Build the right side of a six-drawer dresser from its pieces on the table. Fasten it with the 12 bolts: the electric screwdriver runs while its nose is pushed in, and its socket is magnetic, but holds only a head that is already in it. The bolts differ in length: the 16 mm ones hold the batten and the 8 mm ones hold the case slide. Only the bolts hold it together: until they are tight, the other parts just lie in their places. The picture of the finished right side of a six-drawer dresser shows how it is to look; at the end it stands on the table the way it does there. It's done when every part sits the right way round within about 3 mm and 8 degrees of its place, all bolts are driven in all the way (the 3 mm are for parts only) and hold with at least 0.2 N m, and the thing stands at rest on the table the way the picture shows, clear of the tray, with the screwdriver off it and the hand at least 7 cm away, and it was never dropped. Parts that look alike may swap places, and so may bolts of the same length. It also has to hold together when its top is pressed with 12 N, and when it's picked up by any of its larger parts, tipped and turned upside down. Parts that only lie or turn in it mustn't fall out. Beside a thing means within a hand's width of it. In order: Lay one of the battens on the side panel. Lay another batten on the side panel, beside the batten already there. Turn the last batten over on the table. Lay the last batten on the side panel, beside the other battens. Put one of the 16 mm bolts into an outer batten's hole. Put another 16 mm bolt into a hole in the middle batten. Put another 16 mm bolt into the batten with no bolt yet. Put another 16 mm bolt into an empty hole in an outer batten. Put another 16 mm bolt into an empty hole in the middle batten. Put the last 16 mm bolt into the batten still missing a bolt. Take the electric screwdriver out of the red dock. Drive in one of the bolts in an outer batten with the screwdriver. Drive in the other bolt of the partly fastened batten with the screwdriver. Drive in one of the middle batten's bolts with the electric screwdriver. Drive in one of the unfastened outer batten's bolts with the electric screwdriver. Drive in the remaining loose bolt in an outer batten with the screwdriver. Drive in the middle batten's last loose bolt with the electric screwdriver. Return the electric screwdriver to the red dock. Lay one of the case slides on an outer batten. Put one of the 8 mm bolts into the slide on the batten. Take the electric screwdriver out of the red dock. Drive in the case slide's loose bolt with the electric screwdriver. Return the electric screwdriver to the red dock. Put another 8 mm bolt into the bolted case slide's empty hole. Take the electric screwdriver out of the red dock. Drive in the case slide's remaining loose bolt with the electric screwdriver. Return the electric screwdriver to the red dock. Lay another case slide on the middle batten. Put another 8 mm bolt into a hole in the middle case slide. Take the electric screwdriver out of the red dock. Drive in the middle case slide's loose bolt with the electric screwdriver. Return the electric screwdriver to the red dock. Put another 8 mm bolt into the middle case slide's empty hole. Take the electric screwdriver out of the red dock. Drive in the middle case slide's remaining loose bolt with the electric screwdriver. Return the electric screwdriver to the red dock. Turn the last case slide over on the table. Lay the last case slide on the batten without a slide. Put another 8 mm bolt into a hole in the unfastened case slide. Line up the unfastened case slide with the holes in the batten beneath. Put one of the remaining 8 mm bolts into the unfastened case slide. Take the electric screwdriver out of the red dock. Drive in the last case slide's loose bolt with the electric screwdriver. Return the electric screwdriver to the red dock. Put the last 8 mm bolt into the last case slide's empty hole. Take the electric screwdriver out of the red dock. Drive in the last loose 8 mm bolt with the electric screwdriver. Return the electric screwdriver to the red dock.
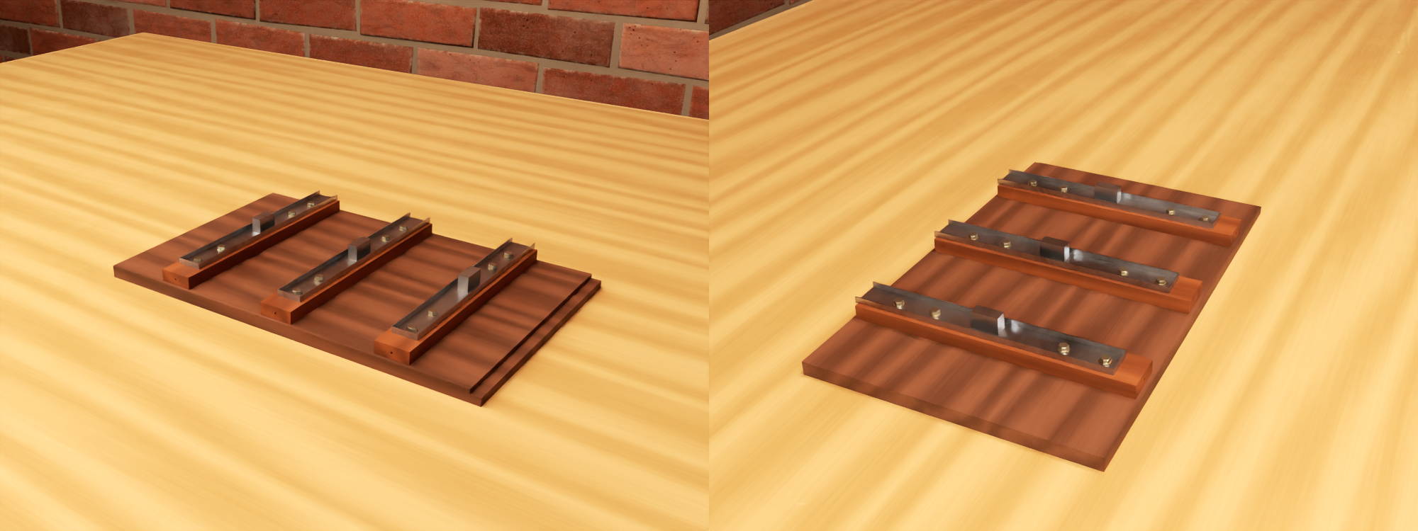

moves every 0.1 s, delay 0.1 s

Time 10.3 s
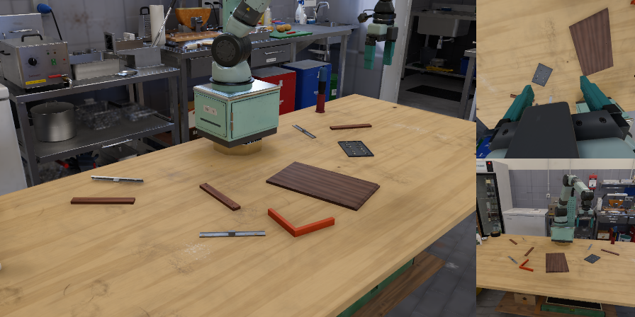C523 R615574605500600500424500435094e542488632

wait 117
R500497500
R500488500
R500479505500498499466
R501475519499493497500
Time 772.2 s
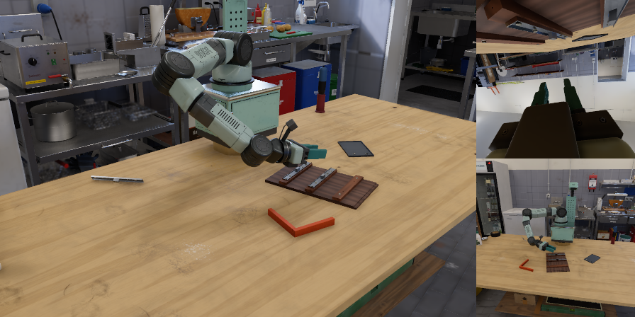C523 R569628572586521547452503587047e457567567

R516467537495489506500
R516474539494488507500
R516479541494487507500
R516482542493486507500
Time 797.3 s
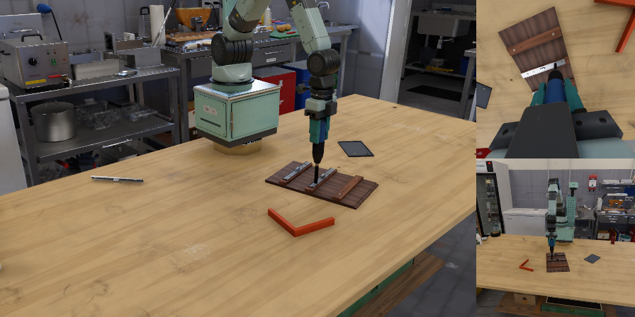C523 R564621564501600500430501429036e530497599

hold
hold
hold
R499503500
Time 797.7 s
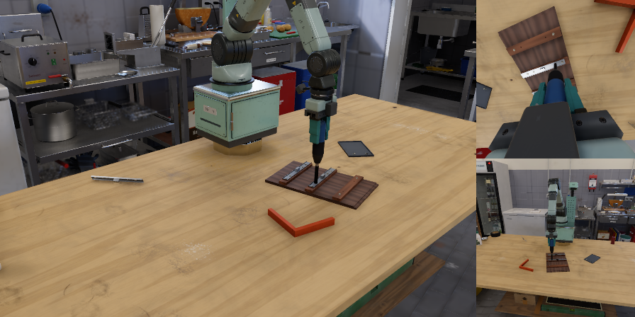C523 R564621564501600500430501429036e530497599

hold
hold
R499503501
hold
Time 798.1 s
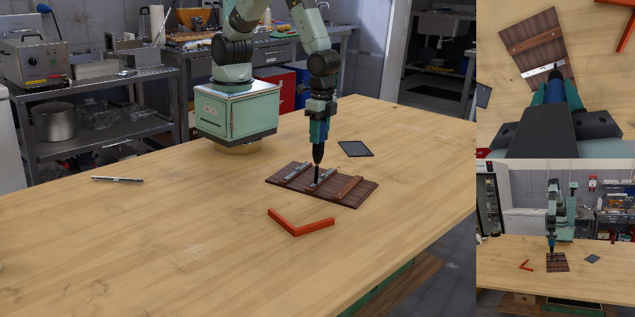C523 R564621563501600500430501429036e530497599

hold
R499503500
hold
hold
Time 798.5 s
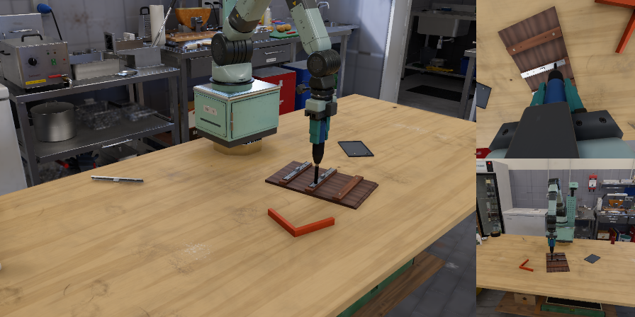C523 R564621564501600500430501428036e530497599

hold
Re509502504
hold
R500502503498500501500
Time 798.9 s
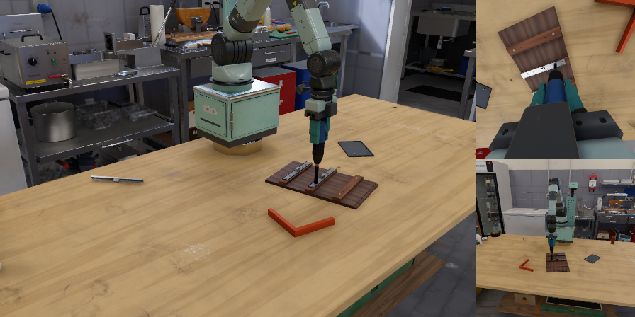C523 R564621563501600500430501429036e531497600

R501500506496500502500
R503501512492500503500
R503503518487500503500
R503504521485500504500
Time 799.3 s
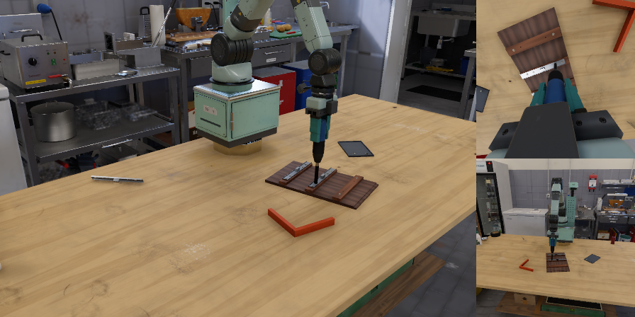C523 R565621567499599489430491429036e539494610

R504506520485501504500
R504506519487501503500e537507547
R503507517489500503500
R502504513492500502500
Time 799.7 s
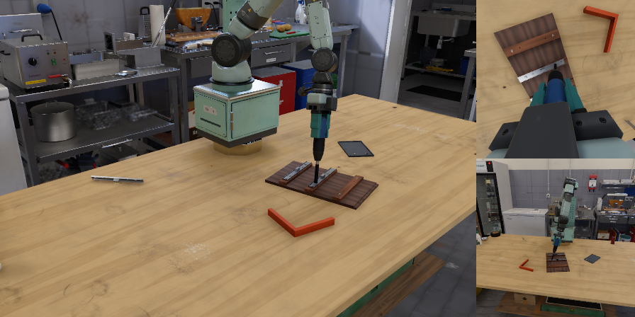C523 R567623575494594466431472434036e555497633

R501499507
R500497502501500500500
R499497499
hold
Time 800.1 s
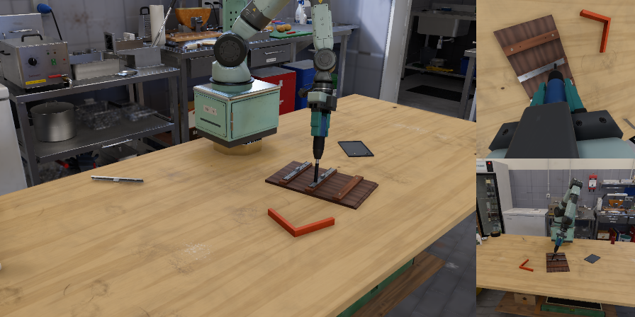C523 R567623578493592462431468435036e557497637

hold
hold
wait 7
R500493500
R501482501
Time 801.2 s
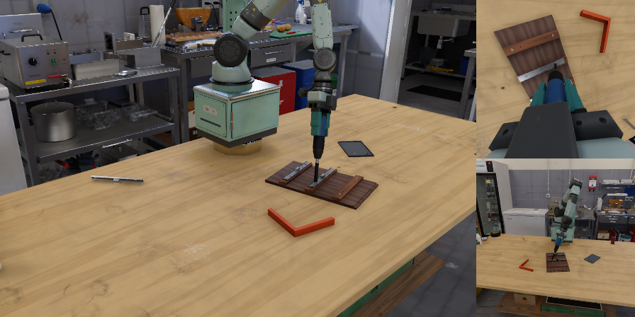C523 R567622578493592462431468435036e556496637

R504472507500498500500
R507463516500496500500
R511463526501492500500e461475514
R516469534503489500500
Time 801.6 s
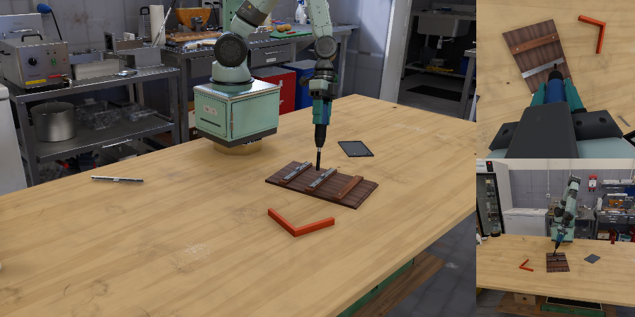C523 R569609583495592462434468431036e542487642

R518477540503487500500
R519482544503485500500
R519486546504485500500
R519489547504484500500
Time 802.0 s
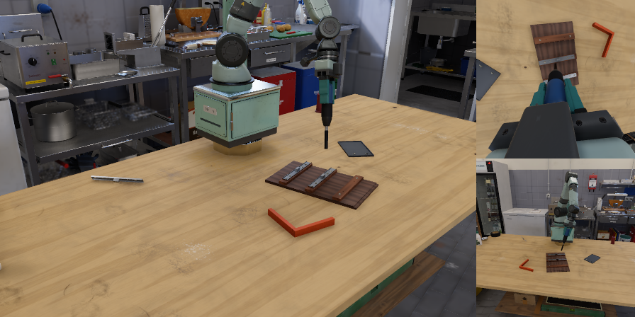C523 R577600600502594466450472418036e531481647

R518492547504484500500
R518495549504484501500
R519496550504484501500
R520496549504484501500
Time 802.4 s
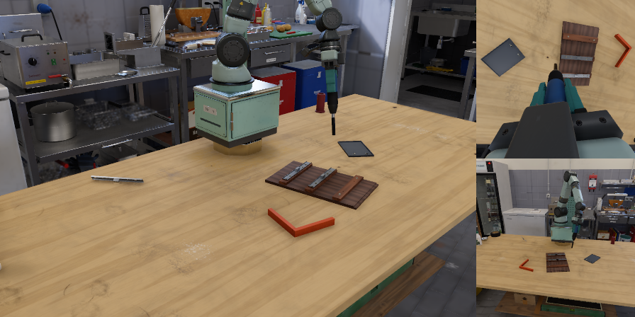C523 R585597622508596473471477407036e527480651

R521497550504484501500
R519500551503484502500
R519501551503485502500
R517499550504485502500
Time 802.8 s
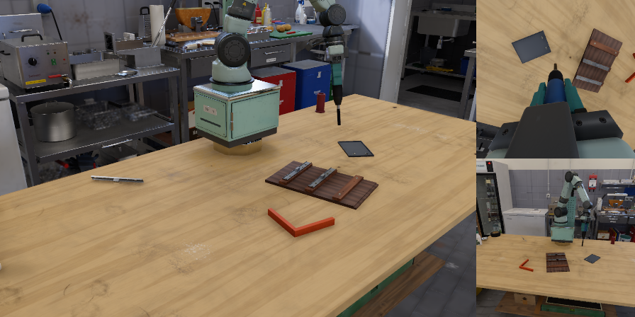C523 R593597644511597481495481402036e531481655

R517498549503486502500
R518500552503486502500
R517502551503487502500
R516501551503487501500
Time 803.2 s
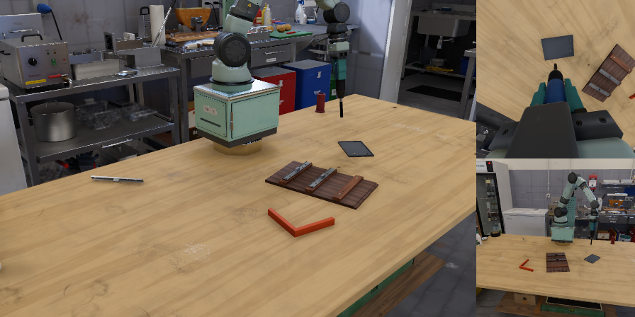C523 R601597666511599488517486402036e537484660

R514500549502488501500
R511499550502488502500
R508499550502489502500
R506500554502489502500
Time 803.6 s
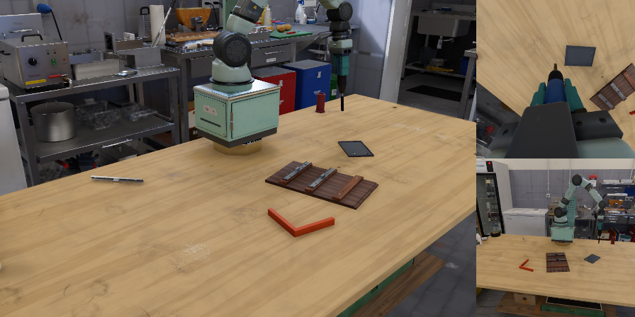C523 R606597688510599493535490407036e543488666

R505501554501489502500
R504500552501489502500
R503499553502490502500
R503499553502491502500
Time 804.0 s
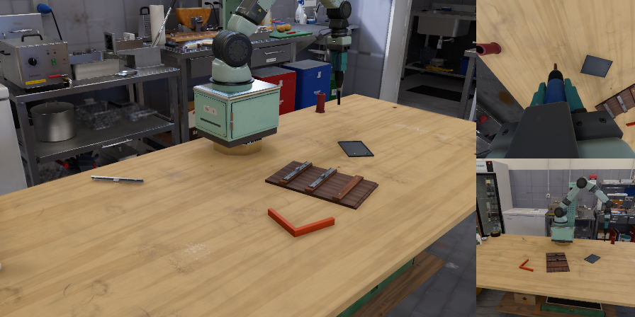C523 R608598711508600496550493414036e549495674

R501499554501490502500
R498497553501490502500
R496497552501491502500
R495497553501491502500
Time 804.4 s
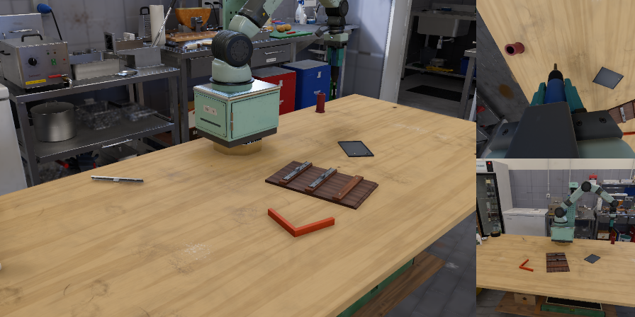C523 R608597734505600498562496421036e554503685

R494499553501492501500
R494501553501492501500
R494503548501493502500
R494504539501494501500
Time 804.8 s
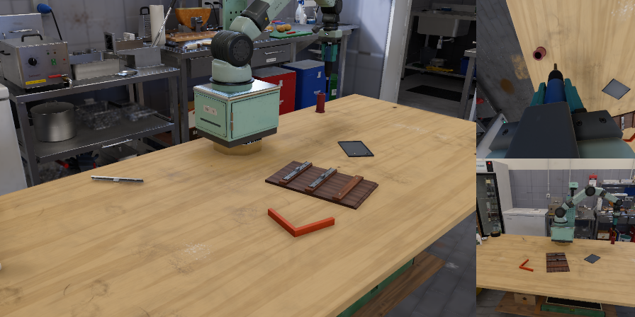C523 R605598757502600499571498430036e556515698

R495506528501496501500
R497509518500497500500
R500508508
hold
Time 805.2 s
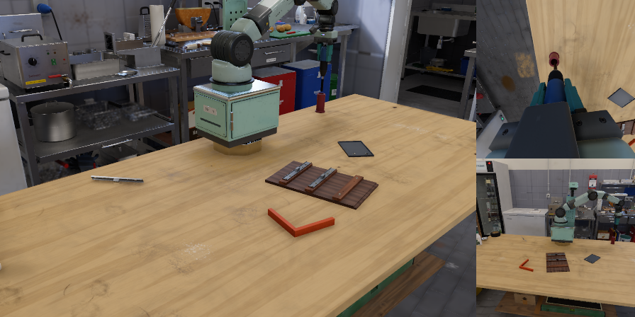C523 R604601768501600500575499434036e557522704

hold
R500499500
hold
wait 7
R500501500
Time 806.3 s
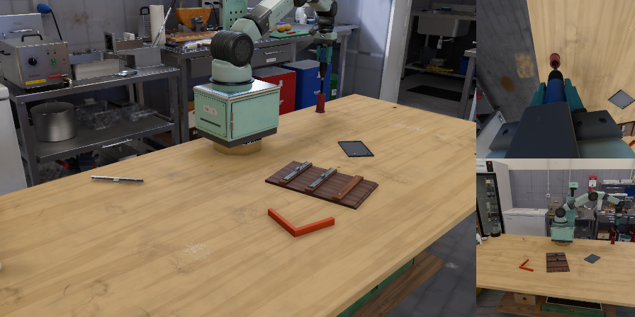C523 R604602768501600500575499434036e557522704

R501509500501500501500
R501517500
R501523500
R500525501
